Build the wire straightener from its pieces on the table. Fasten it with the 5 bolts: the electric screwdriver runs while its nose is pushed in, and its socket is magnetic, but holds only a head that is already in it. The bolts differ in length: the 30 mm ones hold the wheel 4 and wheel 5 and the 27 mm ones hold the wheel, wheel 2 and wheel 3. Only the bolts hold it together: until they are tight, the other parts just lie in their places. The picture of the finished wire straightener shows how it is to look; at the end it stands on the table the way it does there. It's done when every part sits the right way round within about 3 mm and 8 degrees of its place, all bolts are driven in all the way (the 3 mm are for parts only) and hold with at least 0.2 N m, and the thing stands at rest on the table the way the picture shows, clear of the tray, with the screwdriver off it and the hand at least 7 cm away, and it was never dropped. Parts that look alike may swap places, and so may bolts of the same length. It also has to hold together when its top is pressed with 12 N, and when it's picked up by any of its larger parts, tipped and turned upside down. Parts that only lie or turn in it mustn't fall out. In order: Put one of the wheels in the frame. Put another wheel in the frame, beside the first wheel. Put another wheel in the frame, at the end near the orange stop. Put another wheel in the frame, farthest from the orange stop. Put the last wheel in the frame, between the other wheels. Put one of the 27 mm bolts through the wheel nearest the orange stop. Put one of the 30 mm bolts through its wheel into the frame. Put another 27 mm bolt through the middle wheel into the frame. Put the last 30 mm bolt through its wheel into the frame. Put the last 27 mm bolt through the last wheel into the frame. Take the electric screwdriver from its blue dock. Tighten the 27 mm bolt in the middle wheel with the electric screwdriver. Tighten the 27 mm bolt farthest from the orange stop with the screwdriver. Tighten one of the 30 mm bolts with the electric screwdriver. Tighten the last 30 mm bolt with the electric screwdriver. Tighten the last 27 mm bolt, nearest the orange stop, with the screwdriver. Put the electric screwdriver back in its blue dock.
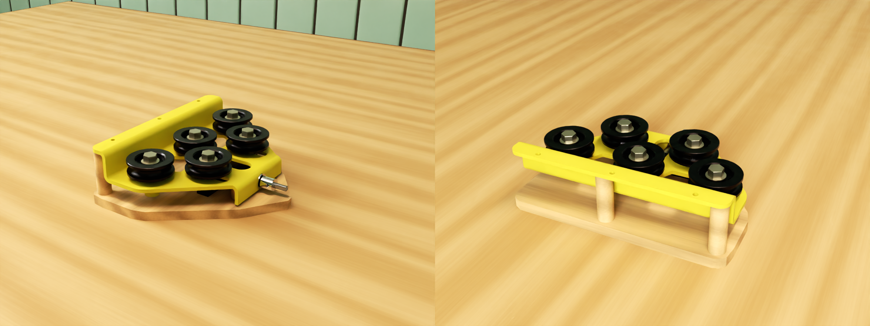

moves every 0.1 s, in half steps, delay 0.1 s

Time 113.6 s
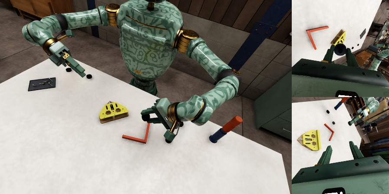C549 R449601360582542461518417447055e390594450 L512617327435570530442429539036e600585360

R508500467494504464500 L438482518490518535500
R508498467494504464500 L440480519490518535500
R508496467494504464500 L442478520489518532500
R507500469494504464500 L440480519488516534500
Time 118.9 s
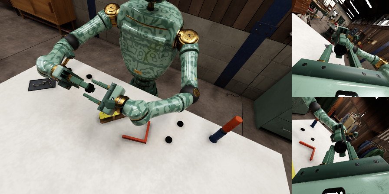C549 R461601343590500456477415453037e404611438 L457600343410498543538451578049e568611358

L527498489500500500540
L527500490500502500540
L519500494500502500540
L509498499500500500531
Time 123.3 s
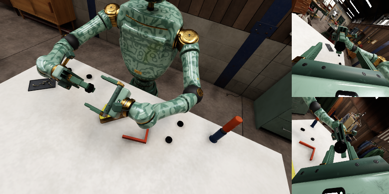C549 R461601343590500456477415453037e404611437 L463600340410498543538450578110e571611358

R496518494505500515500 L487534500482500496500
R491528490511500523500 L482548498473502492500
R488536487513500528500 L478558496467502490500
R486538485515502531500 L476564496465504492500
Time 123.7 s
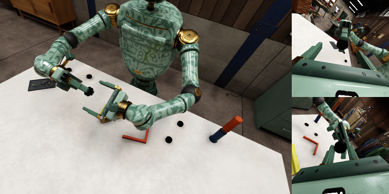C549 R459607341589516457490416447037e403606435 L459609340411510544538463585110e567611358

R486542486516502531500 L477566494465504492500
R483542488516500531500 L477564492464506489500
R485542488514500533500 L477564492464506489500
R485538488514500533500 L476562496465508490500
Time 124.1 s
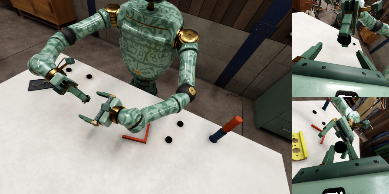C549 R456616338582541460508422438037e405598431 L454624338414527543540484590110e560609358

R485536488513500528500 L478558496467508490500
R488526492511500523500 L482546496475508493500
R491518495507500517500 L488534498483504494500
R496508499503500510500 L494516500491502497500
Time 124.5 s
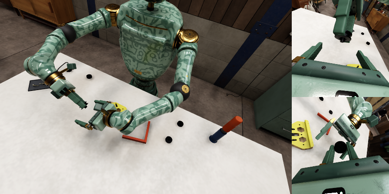C549 R453622336574557464521430432037e408593427 L450634338418539541545499590110e554609359

R500502500 L498504499
hold
hold
L501498503
hold
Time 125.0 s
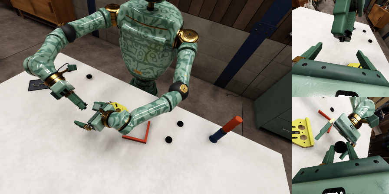C549 R453623336573558464522430431037e408592427 L450635338418540541545500589110e553608359

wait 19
R501498504502500501500 L504500501499500497500
R504506512507504505500 L528508499492502493500
R508518520514508509500 L556516497485504488460
R511526529521512514500 L582524495481506483460
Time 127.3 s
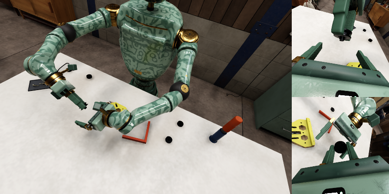C549 R453624337571561465522434429037e407592428 L453636337420545540545502589108e559608358

R513532536526514516500 L598528494476508477465
R513534541527516518500 L606532493475510474500
R515536541527518520500 L611532493475512474500
R514534539527518520500 L613532494475512474500
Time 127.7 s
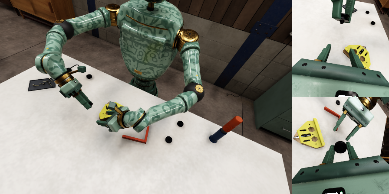C549 R456631345559575470520451415037e404588430 L474643336431563535551509585058e575603356

R514534539527520520500 L615532492476512472500
R513534541525520520500 L615530494476512472500
R511536540524520521500 L615528494476514472500
R511536540524522521500 L613528494478514471500
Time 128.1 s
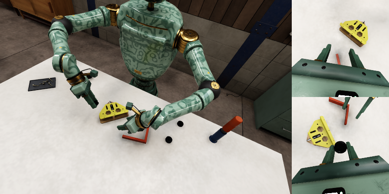C549 R459639353543587478512470405037e405584429 L498650334447581526560514579058e591597358

R513534541522522523500e515472486 L613530492478514471500
R513534541519522524500 L613530492478516471500
R513530541519522524500 L615528494481516470500
R513532541519524524500 L614528496481516470500
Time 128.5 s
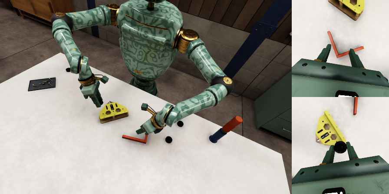C549 R462646361525596487500486401037e409579426 L522656332467593517571513569058e602592362

R511532540517524523500 L615526494481516470500
R512532538515524524500 L615526492484516469500
R511532536513520524500 L609524492485514469500
R510538527509514516500 L587518493487512476500
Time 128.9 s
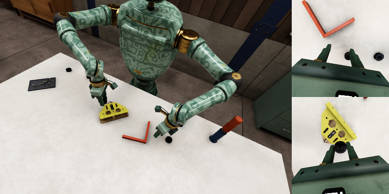C549 R465654369506600496484497401037e415577421 L546662331489599507580505560058e612589367

R507540515506508508500 L561512496492510482500
R502542507 L532506499495506490500
R501538503
R501524503
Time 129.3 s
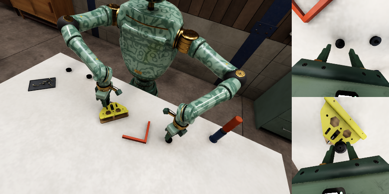C549 R466663372500600500478500402037e417582419 L557665330499600502584500555058e615589369

R499506502
hold
hold
hold
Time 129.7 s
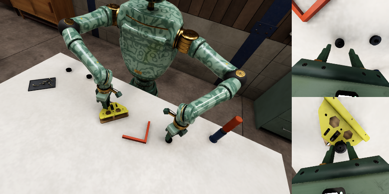C549 R466665372500600500479500402037e417583419 L557665330499600502583499555058e615589369

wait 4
R502504501
R504508501
R504510501
R504508501
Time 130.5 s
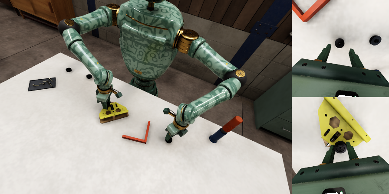C549 R466666372500600500479500402037e418584419 L557665330499600502583499555058e615589369

R502508501
R503510499
R503510499
R502508501
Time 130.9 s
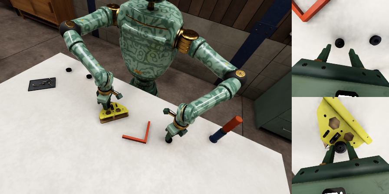C549 R466669372500600500479500402037e418585418 L557665330499600502583499555058e615589369

R501508503
R499508502
R499506502
hold
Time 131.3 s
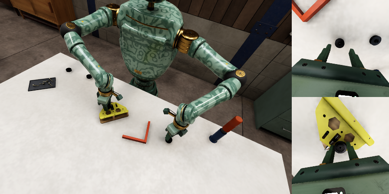C549 R467670372500600499479499402037e419586418 L557665330499600502583500555058e615589369

R500500500
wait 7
R498500499
R498502499
R498502499
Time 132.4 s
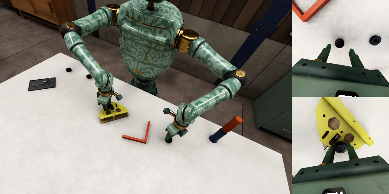C549 R466670372500600500479500402037e419586418 L557665330499600502583500555058e615589369

R497502501
hold
R496502501
hold
R496502499
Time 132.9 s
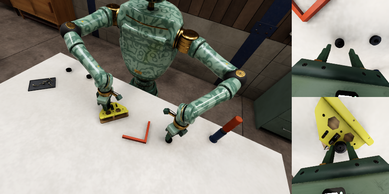C549 R466670372501600499479500402037e418586418 L557665330499600502583499555058e615589369

hold
hold
R500502500
hold
R502502501
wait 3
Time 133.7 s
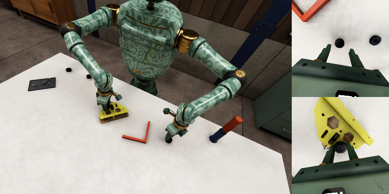C549 R466670371500600500479500402037e418586418 L557665330499600502583499555058e615589369

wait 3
R503502503
R503502503500508500500
R503502503500516500500
R502502501500514500500
hold
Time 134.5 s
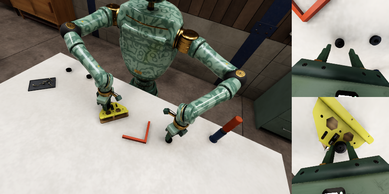C549 R466670372500600499471499404037e418586418 L557665330499600502583499555058e615589369

hold
R500502500
hold
R498502499
hold
R496502499
R498502499
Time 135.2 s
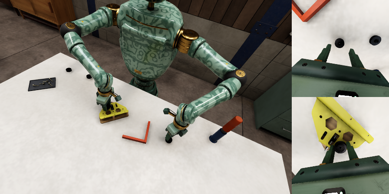C549 R466670371500600499471499404037e418587418 L557665330499600502583500555058e615589369

hold
R502498501
R501500503
hold
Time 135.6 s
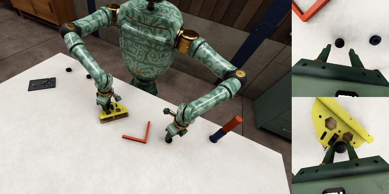C549 R466671371500600499471499404037e418587418 L557665330499600502583499555058e615589369

hold
R502498501
hold
Re503490497
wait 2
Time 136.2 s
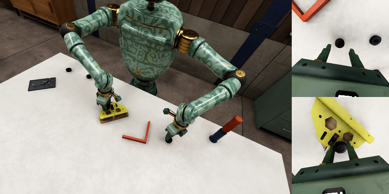C549 R466671371500600499471499404037e419586418 L557665330499600502583499555058e615589369

hold
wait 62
R502498501501500498515 L504496506
R502498501501500498506 L514488520
R499490502 L528480535
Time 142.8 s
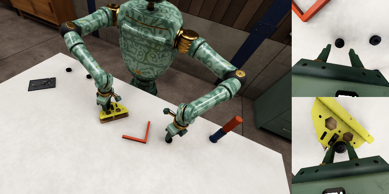C549 R466671371500600500471500404052e419586418 L558664331499600502583499555058e617588370

R499470502 L539476550
R492452504 L545480563
R474444514 L549488571
R451448525 L551500571
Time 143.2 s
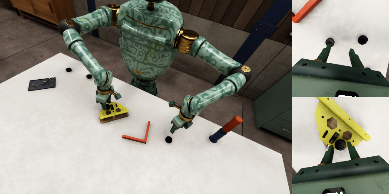C549 R465664372501600499471500404043e415580420 L566660342499600501583500555058e628586381

R432460531 L549514566
R420470535 L544522556
R416474538 L534520542
R418476541 L520514526
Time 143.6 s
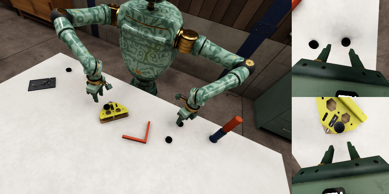C549 R450655379501600499471499404043e403574431 L576663355499600502583500555058e636585391

R417478543 L510508514
R417478543
R421478542 L500498500
R430480536
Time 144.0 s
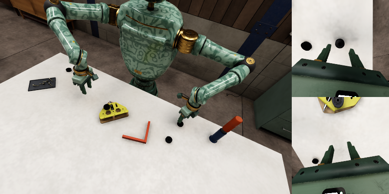C549 R433651388501600499471499404043e393570446 L578665357499600502583500555058e636585393

R446484527
R466490518
R485494507
hold
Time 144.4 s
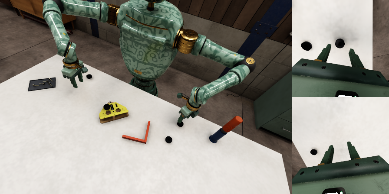C549 R423648393501600499471500404043e390569453 L578665357499600502583499555058e636585393

hold
hold
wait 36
L500504500
L500520500
